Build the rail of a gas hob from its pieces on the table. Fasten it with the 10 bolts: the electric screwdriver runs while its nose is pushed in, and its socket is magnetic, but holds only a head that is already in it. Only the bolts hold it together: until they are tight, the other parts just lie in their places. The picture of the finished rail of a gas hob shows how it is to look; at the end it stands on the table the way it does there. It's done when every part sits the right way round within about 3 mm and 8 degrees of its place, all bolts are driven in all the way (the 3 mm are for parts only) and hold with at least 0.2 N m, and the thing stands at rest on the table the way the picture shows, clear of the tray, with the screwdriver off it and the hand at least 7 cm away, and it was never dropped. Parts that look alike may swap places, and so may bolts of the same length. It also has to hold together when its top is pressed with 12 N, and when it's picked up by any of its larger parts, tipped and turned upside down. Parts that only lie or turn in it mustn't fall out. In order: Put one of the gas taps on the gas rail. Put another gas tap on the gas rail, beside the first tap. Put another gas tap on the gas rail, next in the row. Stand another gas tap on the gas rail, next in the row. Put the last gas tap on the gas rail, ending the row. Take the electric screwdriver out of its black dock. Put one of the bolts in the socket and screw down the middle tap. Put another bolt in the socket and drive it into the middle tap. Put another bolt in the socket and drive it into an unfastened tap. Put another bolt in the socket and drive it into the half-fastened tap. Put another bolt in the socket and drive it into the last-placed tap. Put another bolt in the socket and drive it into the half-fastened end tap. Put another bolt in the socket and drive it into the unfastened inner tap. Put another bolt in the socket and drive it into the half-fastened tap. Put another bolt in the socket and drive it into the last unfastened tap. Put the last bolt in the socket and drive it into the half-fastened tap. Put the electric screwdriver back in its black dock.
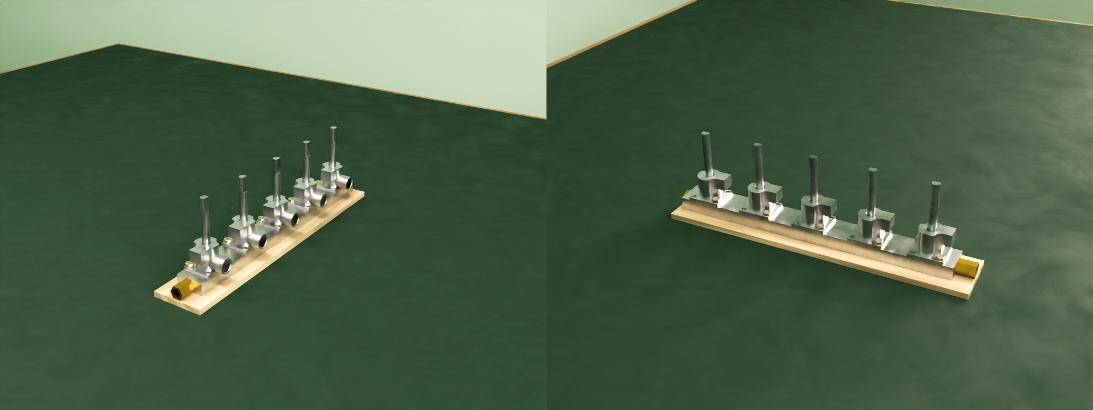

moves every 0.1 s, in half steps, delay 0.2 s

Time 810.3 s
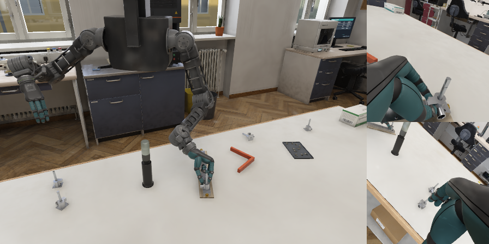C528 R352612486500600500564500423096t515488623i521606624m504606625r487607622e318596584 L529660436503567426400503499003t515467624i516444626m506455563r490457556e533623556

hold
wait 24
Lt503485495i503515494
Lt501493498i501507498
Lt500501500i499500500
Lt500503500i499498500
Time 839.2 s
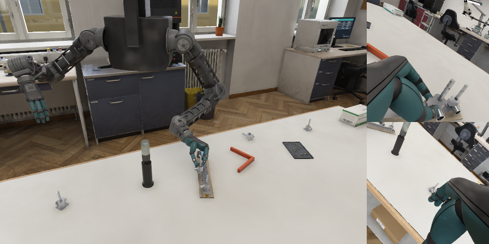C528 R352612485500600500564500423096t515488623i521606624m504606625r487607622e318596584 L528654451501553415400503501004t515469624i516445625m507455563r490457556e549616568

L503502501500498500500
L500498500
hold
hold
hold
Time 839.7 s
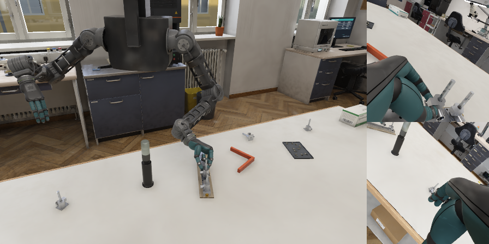C528 R352612486500600500564500423096t515488623i521606624m504606625r487607622e318596584 L530655451503553415400503499004t515469624i516445625m507455563r490457556e547617568

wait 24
L500504500501502502500
L502508499
L501514497505504504500t503485495
L498518497506504506500
L498514497
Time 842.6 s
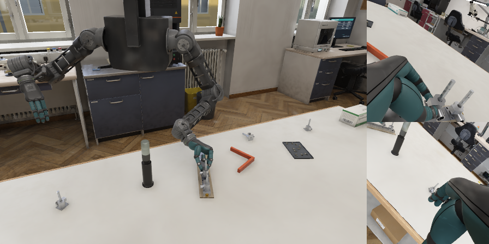C528 R352612486500600500564500423096t515488623i521606624m504606625r487607622e318596584 L530656451501554416400502500004t515469624i516445625m507455563r490457556e548617568

L500510500501502502500
L498506501t502485496
L501506502
hold
hold
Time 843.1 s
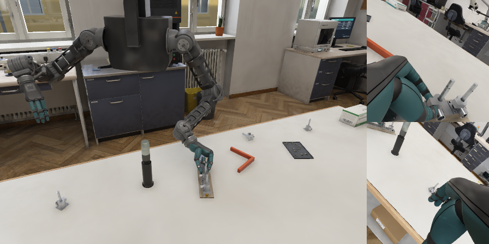C528 R352612486500600500564500423096t515488623i521606624m504606625r487607622e318596584 L529660451498556417400499502004t515469624i516445625m507455563r490457556e548617568

hold
hold
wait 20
Lt501485495
hold
hold
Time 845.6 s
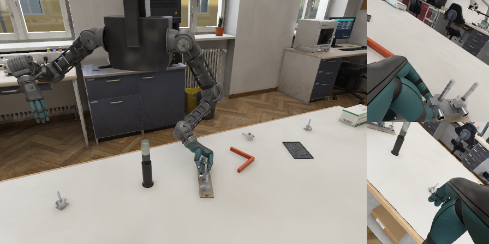C528 R352612486500600500564500423096t515488623i521606624m504606625r487607622e318596584 L529660451498556417400499502004t515469624i516445625m507455563r490457556e548617568

Lt502485495
hold
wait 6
L500498500
L500496500
L501494502
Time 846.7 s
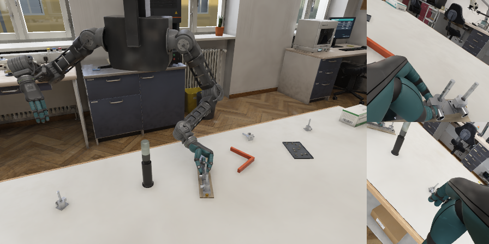C528 R352612486500600500564500423096t515488623i521606624m504606625r487607622e318596584 L529660451498556417400499502004t515469624i516445625m507455563r490457556e548617568

L503494501499502498500
hold
L500502500500502500500
L499506498
L500506500
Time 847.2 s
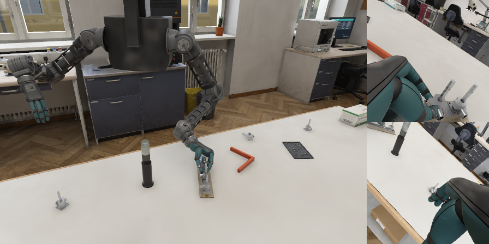C528 R352612486500600500564500423096t515488623i521606624m504606625r487607622e318596584 L529659451497555417400500503004t515469624i516445625m507455563r490457556e548617569

L500504500
hold
L501502497
hold
L500500500
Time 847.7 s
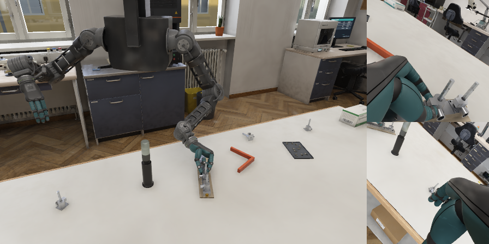C528 R352612486500600500564500423096t515488623i521606624m504606625r487607622e318596584 L530660450497555417400500503004t515469624i516445625m507455563r490457556e548617568

hold
hold
hold
hold
hold
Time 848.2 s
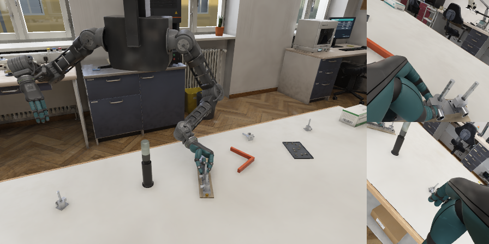C528 R352612486500600500564500423096t515488623i521606624m504606625r487607622e318596584 L530660450497555417400500503004t515469624i516445625m507455563r490457556e548617568

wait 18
Lt503485495
hold
hold
hold
hold
hold
Lt501488497i502511496
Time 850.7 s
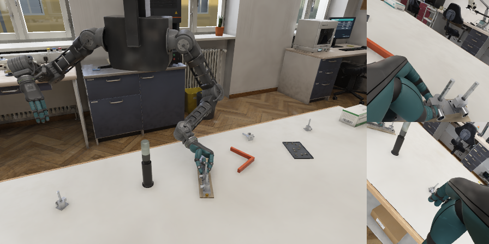C528 R352612486500600500564500423096t515488623i521606624m504606625r487607622e318596584 L530660450497555417400500503004t515469624i516445625m507455563r490457556e548617568

Lt501495499i501504499
Lt500501500i500499500
Lt500503500i499497500
Lt500505500i499496500
Lt500506500i499490500m500499503r500501504
Lt500503500m500500505r500502506
Lt500499500m500503506r500502507
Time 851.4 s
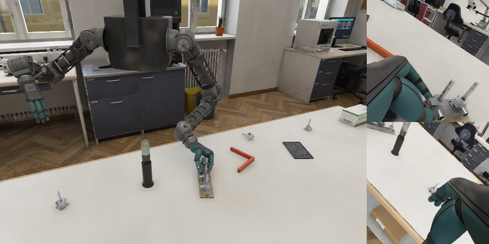C528 R352612486500600500564500423096t515488623i521606624m504606625r487607622e318596584 L530660450497555417400500503010t515473624i516441625m507455563r490457556e548617568

Lt500498500m499502506r500501505
Lm499499504r500500504
Lm500499504
hold
Lm500500502
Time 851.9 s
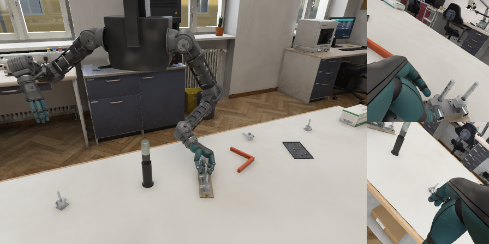C528 R352612486500600500564500423096t515488623i521606624m504606625r487607622e318596584 L530660450497555417400500503015t515474624i515433625m506456572r490459565e548617568

Lm500500501
hold
Lm500500501
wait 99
L499498503
L500496507
L501490513
L499480522
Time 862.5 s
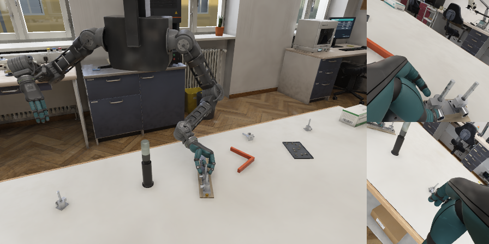C528 R352612486500600500564500423096t515488623i521606624m504606625r487607622e318596584 L529660451497555417400500503014t515474624i515433625m507456574r490459566e548617569

L500470528
L502462531e525482520
L503462529
L502472520
L502484511
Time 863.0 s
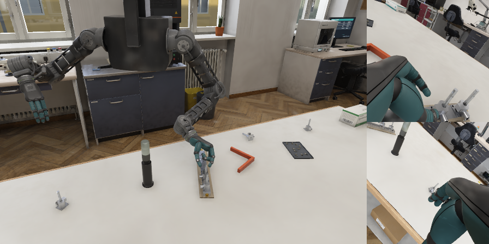C528 R352612486500600500564500423096t515488623i521606624m504606625r487607622e318596584 L529652458497555417400500503014t515474624i515433625m507456574r490459566e553613574

L500494504
hold
hold
hold
hold
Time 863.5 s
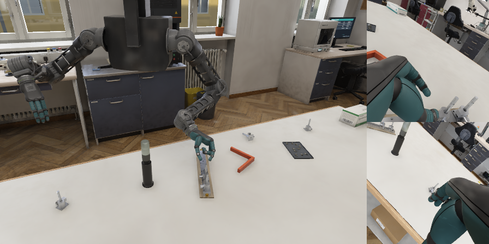C528 R352612486500600500564500423096t515488623i521606624m504606625r487607622e318596584 L530650460497555417400500503014t515474624i515433625m507456574r490459566e554613575

hold
B503502502
B513507508
B525514516
B537522523
B546526528
B552527531
